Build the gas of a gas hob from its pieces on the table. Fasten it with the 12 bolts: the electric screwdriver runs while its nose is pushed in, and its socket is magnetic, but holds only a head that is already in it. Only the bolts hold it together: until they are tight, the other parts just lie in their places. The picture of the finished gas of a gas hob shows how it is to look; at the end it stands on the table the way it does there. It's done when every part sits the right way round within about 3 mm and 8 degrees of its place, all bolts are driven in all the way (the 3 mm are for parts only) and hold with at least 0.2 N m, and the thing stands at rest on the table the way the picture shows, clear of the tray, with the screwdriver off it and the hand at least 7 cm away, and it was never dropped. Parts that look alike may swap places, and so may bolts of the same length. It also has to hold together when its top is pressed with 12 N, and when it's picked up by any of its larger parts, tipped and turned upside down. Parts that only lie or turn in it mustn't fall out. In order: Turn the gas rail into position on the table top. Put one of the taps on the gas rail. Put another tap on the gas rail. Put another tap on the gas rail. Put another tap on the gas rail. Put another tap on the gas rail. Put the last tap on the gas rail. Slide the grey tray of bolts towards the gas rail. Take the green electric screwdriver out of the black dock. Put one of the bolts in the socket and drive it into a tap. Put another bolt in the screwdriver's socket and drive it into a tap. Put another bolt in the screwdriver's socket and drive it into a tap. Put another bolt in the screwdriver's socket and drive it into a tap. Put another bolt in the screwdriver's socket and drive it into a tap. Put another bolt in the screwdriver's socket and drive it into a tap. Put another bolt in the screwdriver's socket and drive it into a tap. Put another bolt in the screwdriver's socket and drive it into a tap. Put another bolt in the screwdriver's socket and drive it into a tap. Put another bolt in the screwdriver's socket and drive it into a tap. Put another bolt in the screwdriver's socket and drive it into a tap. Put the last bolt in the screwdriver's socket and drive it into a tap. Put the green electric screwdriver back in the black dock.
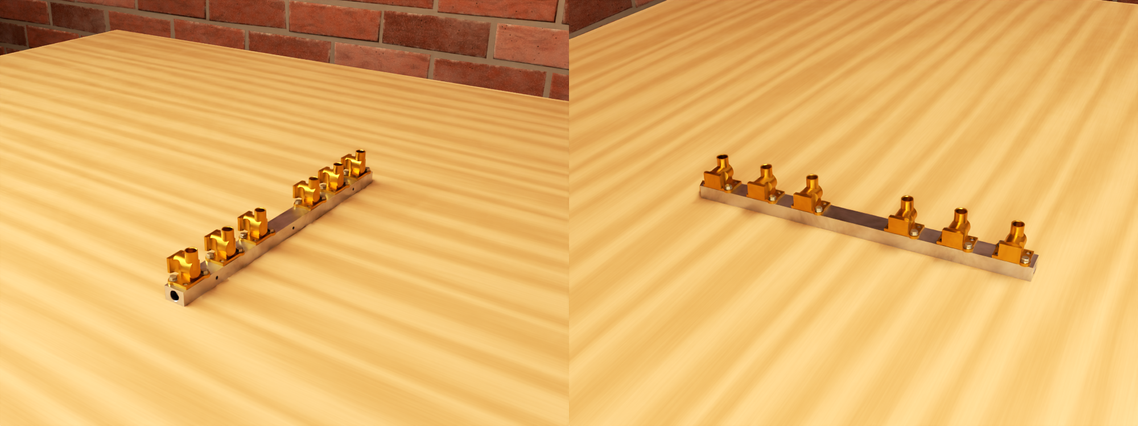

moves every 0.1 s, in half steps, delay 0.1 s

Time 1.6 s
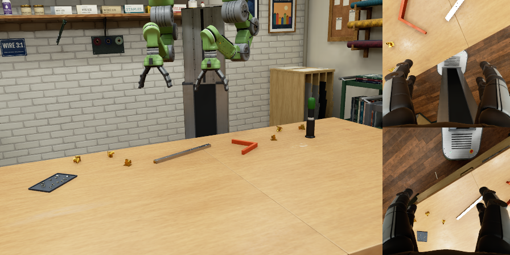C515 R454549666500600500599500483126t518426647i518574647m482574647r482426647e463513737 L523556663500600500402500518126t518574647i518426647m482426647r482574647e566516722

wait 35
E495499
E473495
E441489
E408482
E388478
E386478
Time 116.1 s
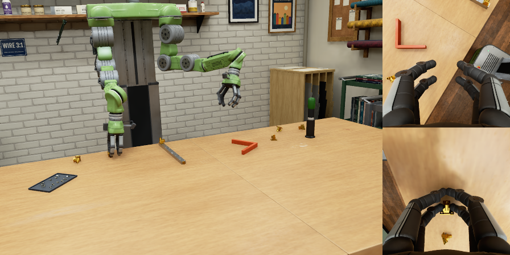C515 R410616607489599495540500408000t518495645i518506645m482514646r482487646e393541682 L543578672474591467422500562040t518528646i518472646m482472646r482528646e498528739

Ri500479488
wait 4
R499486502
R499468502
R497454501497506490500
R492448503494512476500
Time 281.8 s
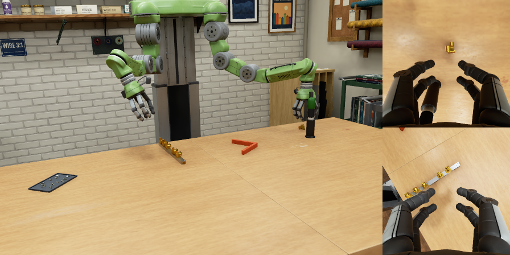C515 R451571595542591494486500401041t519471646i518529646m482528647r482471647e438524675 L645600676499600500594501533045t519531646i518469647m482470647r482531647e579544717

hold
hold
hold
hold
hold
L499498502
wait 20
L497502507
L495504518498496499500
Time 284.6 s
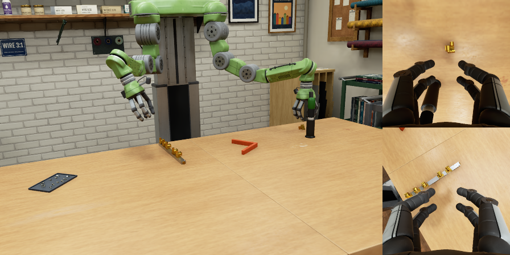C515 R451571595542591494486500401041t519471646i518529646m482528647r482471647e438524675 L645600676499600500594501534045t519531646i518469647m482470646r482531647e579544717

L492510531498492499500
L488514542498488499500
L486516548498486499500
L489514545496488499500
L492512538498490499500
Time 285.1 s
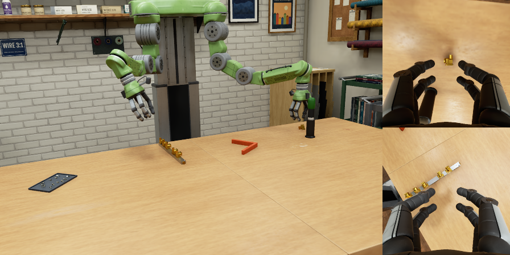C515 R451571595542591494486500401041t519471646i518529646m482528647r482471647e438524675 L642604686500600497590501543045t519531646i518469647m482470646r482531647e573549724

L494508528498494499500
L495504518500496500500
hold
hold
hold
hold
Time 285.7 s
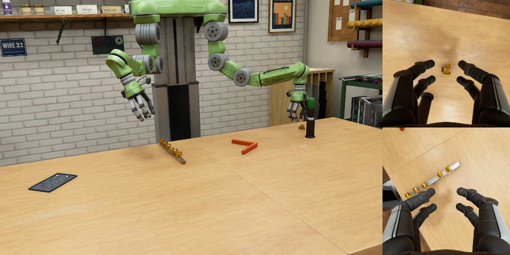C515 R451571595542591494486500401041t519471646i518529646m482528647r482471647e438524675 L642606690501600497589501546045t519531646i518469647m482470646r482531647e571551726

hold
hold
hold
L499500502
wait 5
L497504501r500499500
L497518501
L498530499t500498500i500503500m500503500r500497500
L498538499t500494499i500508498m500508498r500492498
L497538501t500499500i500501500m500501500r500499500
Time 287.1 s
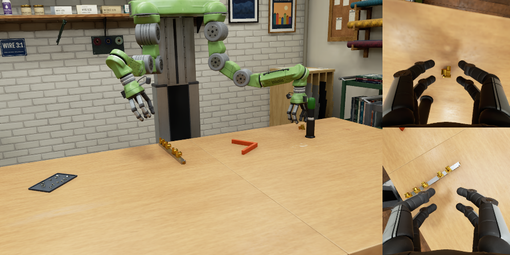C515 R451571595542591494486500401041t519471646i518529646m482528647r482471647e438524675 L641609690501600497589501546045t519530646i518470647m482470647r482530647e571552726

L497530501499500497500m500498500r500502500
L498520499i500496501m500496501r500504501
hold
L499500502t500501500
hold
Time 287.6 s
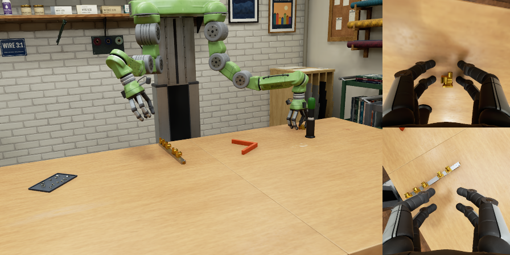C515 R451571595542591494486500401041t519471646i518529646m482528647r482471647e438524675 L641616690501600497589500546042t519529646i518471647m482471646r482529646e570554726

hold
Lt500499500i500502500m500501500r500499500
Lt500495500i500505500m500505500r500495500
hold
Lt500495500i500505500m500505500r500495500
Lt500496500i500505500m500505500r500495500
Lt500496500i500505500m500505500r500495500
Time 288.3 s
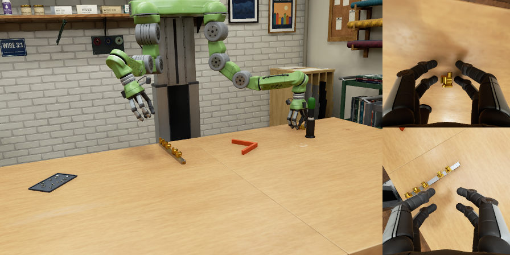C515 R451571595542591494486500401041t519471646i518529646m482528647r482471647e438524675 L641616690501600497589500546034t519525646i518475647m482475646r482525646e570554726

Lt500496500i500505500m500505500r500495500
Lt500496500i500505500m500505500r500495500
Lt500496500i500505500m500505500r500495500
Lt500496500i500505500m500505500r500501500
Lt500496500i500505500m500499500r500501500
